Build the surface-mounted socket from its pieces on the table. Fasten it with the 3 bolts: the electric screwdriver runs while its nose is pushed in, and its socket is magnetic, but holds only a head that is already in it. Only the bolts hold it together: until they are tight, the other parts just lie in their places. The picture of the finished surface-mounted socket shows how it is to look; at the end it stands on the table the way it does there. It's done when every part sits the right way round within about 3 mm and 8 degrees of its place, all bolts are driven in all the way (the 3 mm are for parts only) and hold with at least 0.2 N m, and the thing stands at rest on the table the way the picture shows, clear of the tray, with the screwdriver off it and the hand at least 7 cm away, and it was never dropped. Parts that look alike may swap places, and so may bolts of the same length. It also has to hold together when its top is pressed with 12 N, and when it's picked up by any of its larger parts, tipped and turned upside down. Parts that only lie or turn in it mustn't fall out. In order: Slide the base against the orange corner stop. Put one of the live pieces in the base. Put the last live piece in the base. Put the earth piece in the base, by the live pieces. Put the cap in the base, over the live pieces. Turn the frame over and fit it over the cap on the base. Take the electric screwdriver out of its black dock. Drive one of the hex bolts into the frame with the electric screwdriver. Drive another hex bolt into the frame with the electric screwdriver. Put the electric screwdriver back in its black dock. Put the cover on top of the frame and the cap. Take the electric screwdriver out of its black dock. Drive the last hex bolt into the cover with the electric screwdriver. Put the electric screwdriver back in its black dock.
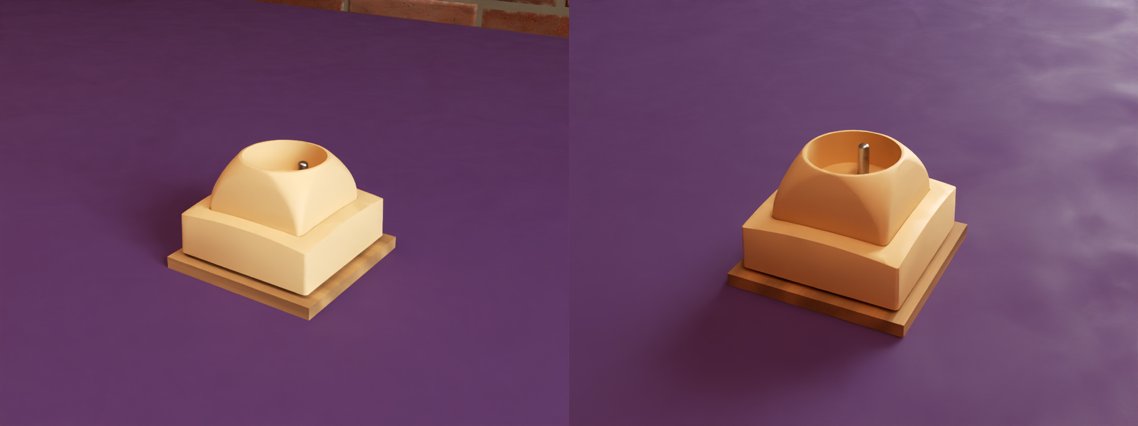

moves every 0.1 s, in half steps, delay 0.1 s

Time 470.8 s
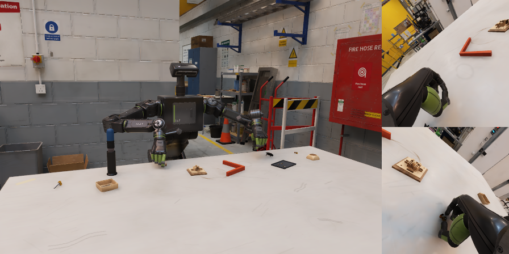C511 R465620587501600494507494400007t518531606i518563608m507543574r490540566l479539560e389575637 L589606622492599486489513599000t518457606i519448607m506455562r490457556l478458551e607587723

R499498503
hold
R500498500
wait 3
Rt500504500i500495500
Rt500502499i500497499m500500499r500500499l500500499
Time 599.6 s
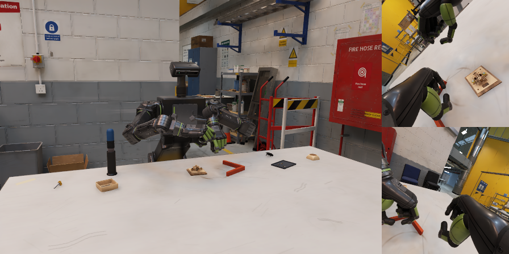C511 R522574549558579518581446475007t518531607i518563608m506543574r490540566l478539560e428575597 L534595580504600493477508597005t518468606i518438608m507456574r490460566l479461560e584577650

R537428531507500512500 L575442542504506500500
R548450542510498520500 L574444545504506500500
R561472556512498526500 L574442543503504501500
R571486565513500529500e553448499 L575442541503504503500
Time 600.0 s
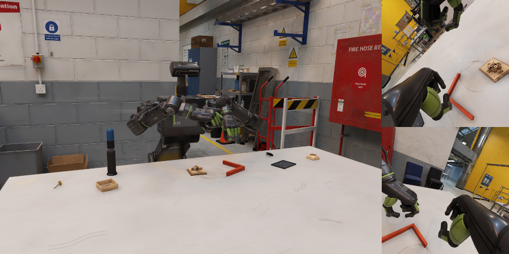C511 R532563558547585524587460473007t518531607i518563608m506543574r490540566l478539560e436564595 L550583589503600495481506598005t518468606i518438608m507456574r490460566l479461560e595572659

R574494568515500529500 L573442541503506503500
R573496569515498529500 L570442540503506501500
R571500565515498529500 L569442543504504500500
R565494559512498527500 L573438541504504500500
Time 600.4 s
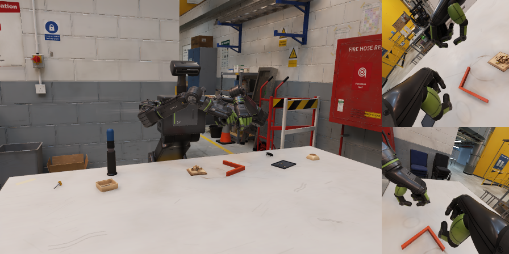C511 R547563573527590534594484470007t518531607i518563608m506543574r490540566l478539560e452554597 L566570598502600497485503599005t518468606i518438608m507456574r490460566l479461560e604566669

R549494546510498520500 L573440541503506501500
R531496531505500513500 L570442540503506501500
R512498515 L564446536503504501500e524468540
R502498506501500502500e508492505 L559452532503504501500e520464542
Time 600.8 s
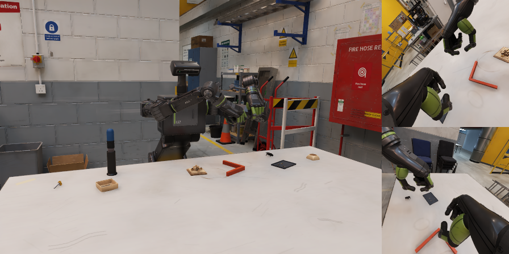C511 R555562580516591539595496470007t518531607i518563608m506543574r490540566l478539560e462549600 L582558606500600499489501599005t518468606i518438608m507456574r490460566l479461560e610560679

R496498501 L546464526
L530472517500502500500
L514490508
L503494503
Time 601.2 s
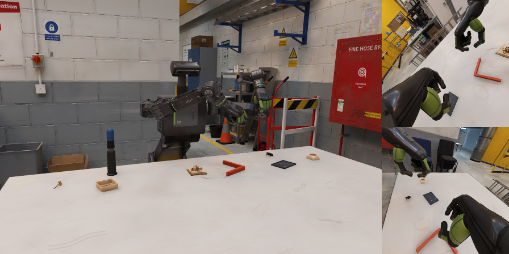C511 R555562580516591539595496470007t518531607i518563608m506543574r490540566l478539560e462548600 L589553610500600500491500600005t518468606i518438608m507456574r490460566l479461560e612557683

hold
hold
L496498501
B500498500
B500494500
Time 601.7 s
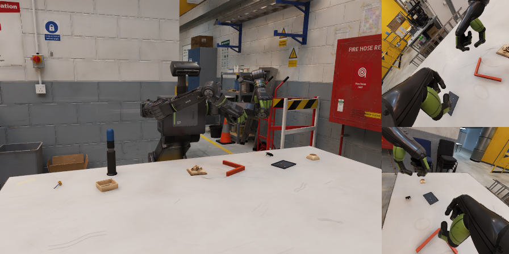C511 R555562580516591539595496470007t518531607i518563608m506543574r490540566l478539560e462548600 L589553610500600500490500600005t518468606i518438608m507456574r490460566l479461560e611557683

B499488500
B499482500
B499476500
B499470500
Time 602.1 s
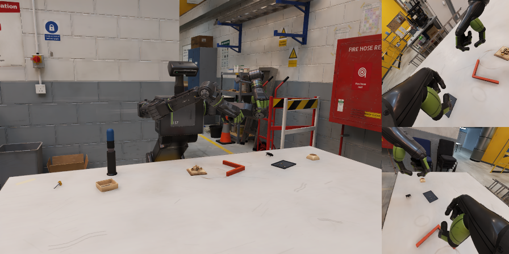C511 R548562578516591539595496470007t518531607i518563608m506543574r490540566l478539560e455548598 L582553608500600500490500600005t518468606i518438608m507456574r490460566l479461560e604557681

B498465500
B498460501
B498455501
B497451500
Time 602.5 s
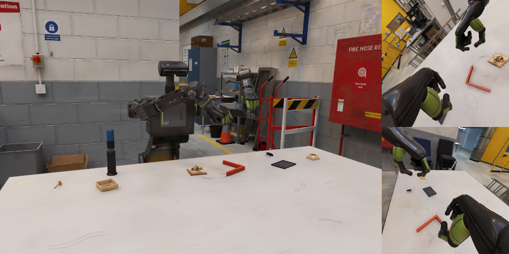C511 R532562573516591539595496471007t518531607i518563608m506543574r490540566l478539560e439548593 L566553603500600500490500600005t518468606i518438608m507456574r490460566l479461560e588557676

B497447500
B497442500
B497438501
B497436501
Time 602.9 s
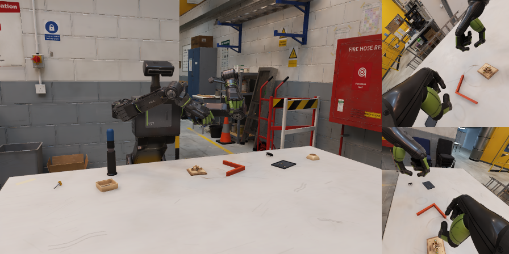C511 R508562566516591539595496471007t518531607i518563608m506543574r490540566l478539560e415548586 L543553596500600500490500600005t518468606i518438608m507456574r490460566l479461560e565557669

B497433501
B496431500
B496429500
B497427501
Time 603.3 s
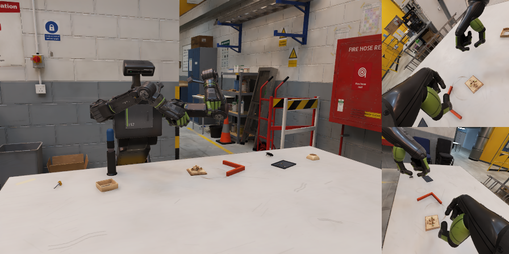C511 R480562557516591539596496471007t518531607i518563608m506543574r490540566l478539560e387548577 L514553587500600500490500599005t518468606i518438608m507456574r490460566l479461560e536557660

B497426501
B496426501
B496426500
B496426500
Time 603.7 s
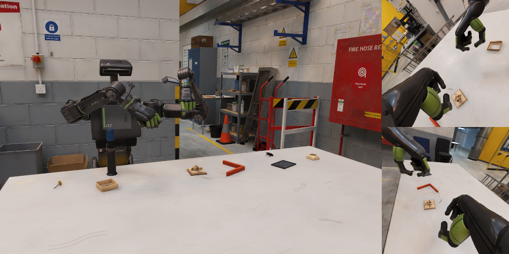C511 R449562547516591539596496471007t518531607i518563608m506543574r490540566l478539560e357548567 L484553578500600500490500599005t518468606i518438608m507456574r490460566l479461560e506557651

B496427500
B496429501
B497431501
B497433501
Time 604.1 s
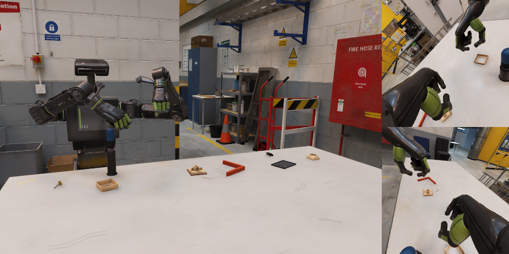C511 R420562538516591539596496471007t518531607i518563608m506543574r490540566l478539560e327548558 L454553568500600500490500599005t518468606i518438608m507456574r490460566l479461560e476557642

B497435501
B497438500
B497442500
B497446500
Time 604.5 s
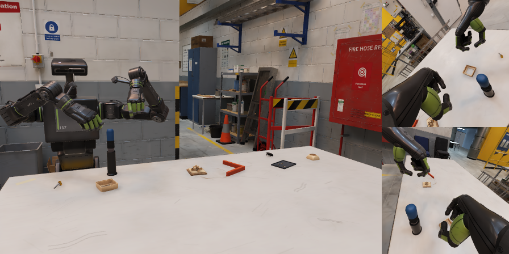C511 R394562530516591539596496471007t518531607i518563608m506543574r490540566l478539560e302548550 L428553560500600500489500599005t518468606i518438608m507456574r490460566l479461560e450557634

B498451501
B498455501
B498460500
B498465500
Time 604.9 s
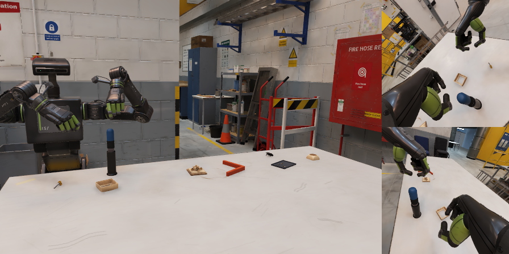C511 R375562524516591539596496471007t518531607i518563608m506543574r490540566l478539560e283548544 L409553554500600500489500599005t518468606i518438608m507456574r490460566l479461560e431557628

B498470500
B499475500
B499481500
B499487501
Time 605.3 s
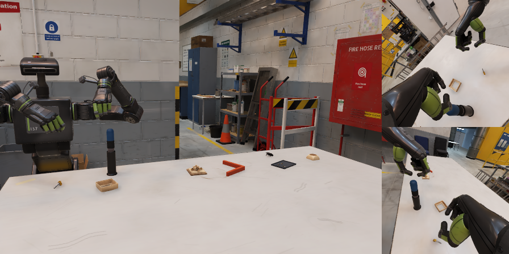C511 R364562521516591539596496471007t518531607i518563608m506543574r490540566l478539560e272548540 L399553551500600500489500599005t518468606i518438608m507456574r490460566l479461560e421557625

B500493500
hold
hold
hold
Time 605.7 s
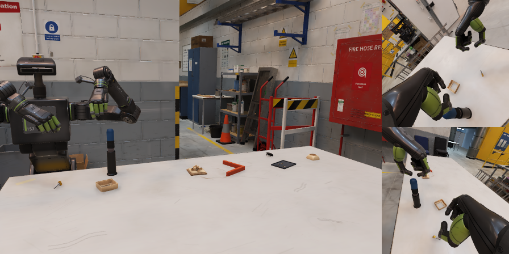C511 R363562520515591539596496471007t518531607i518563608m506543574r490540566l478539560e270548540 L397553550500600500489500599005t518468606i518438608m507456574r490460566l479461560e419557624

hold
hold
hold
hold
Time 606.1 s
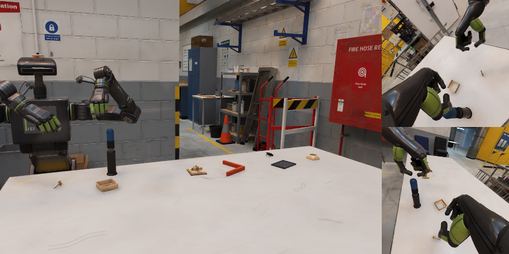C511 R363562520516591539596496471007t518531607i518563608m506543574r490540566l478539560e270548540 L397553550500600500489500599005t518468606i518438608m507456574r490460566l479461560e419557624

hold
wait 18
R496502501 L495498498
R496516501 L487502488
R493536498 L482510479
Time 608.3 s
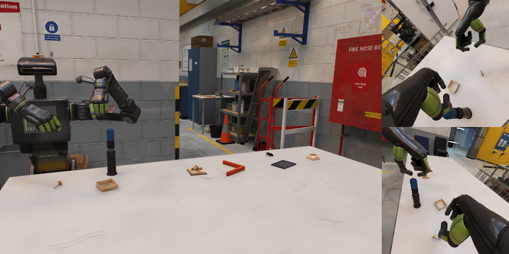C511 R363564520516591539596496471007t518531607i518563608m506543574r490540566l478539560e270549539 L397553549500600500489500599005t518468606i518438608m507456574r490460566l479461560e419557623

R492564496 L483520478
R493584494 L489524483501502497500
R493596492 L493516494
R491598493 L496504500500500500500
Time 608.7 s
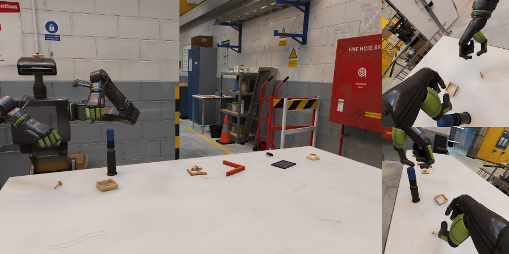C511 R362581518515591539596496471007t518531607i518563608m506543574r490540566l478539560e266560538 L394558546501600501490499600005t518468606i518438608m507456574r490460566l479461560e418559621

R489598493e480554499
R489596493499502498500
R490592495
R492578495
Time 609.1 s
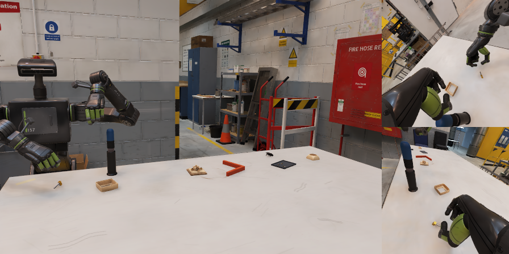C511 R360602517516591539596495471007t518531607i518563608m506543574r490540566l478539560e263572538 L394558546500600500490500599005t518468606i518438608m507456574r490460566l479461560e418559620

R492560496
R495538498
R497516499
R498504501
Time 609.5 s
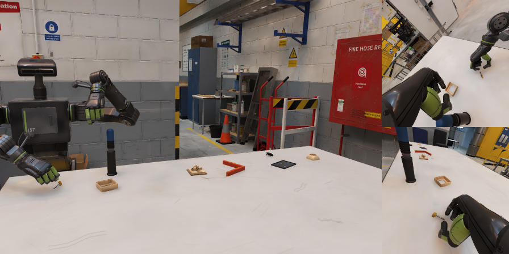C511 R360612516516591539595495471007t518531607i518563608m506543574r490540566l478539560e262578539 L394558546500600500490500599005t518468606i518438608m507456574r490460566l479461560e418559620

hold
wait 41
R499498503
R503500507
R507504514500498500500
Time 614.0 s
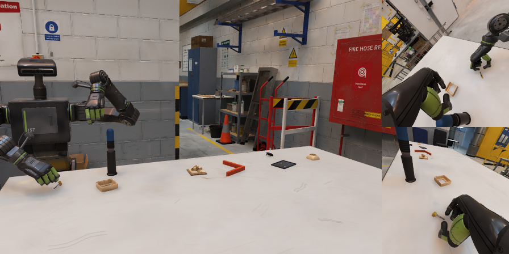C511 R360612516516591539595495471007t518531607i518563608m506543574r490540566l478539560e262578539 L394558546500600500490500599005t518468606i518438608m507456574r490460566l479461560e418559620

R512508521
R515514524500496500500
R516516526
R513516523
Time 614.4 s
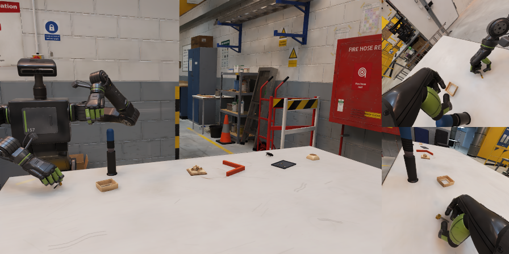C511 R363615521515591539596496473007t518531607i518563608m506543574r490540566l478539560e265580540 L394558546500600500490500599005t518468606i518438608m507456574r490460566l479461560e418559620

R508514516500498500500
R503512507 L496496501
R500508504
hold
